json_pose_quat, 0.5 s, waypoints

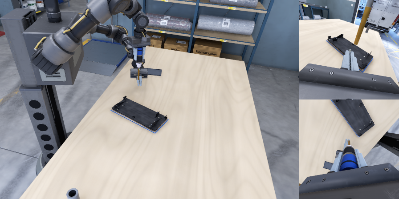R 473 0 1049, 0 0 -100, -91 -42 0, 35. L 481 10 865, 0 -98 -22, -100 0 -1, 2. Base. Camera 402 -1124 1575, 11 80 -59, 99 -9 6
{"right": {"position": [0.473, 0.000, 1.049], "rotation": [0.000, -0.841, 0.541, 0.002], "gripper": 0.035}, "left": {"position": [0.481, 0.010, 0.865], "rotation": [0.440, 0.551, -0.554, 0.442], "gripper": 0.002}, "base": [0.000, 0.000, 0.000]}

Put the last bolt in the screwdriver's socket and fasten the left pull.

{"right": {"position": [0.479, 0.006, 1.044], "rotation": [0.000, -0.819, 0.573, 0.002], "gripper": 0.025}, "left": {"position": [0.480, 0.010, 0.865], "rotation": [0.439, 0.554, -0.555, 0.439], "gripper": 0.000}, "base": [0.000, 0.000, 0.001]}
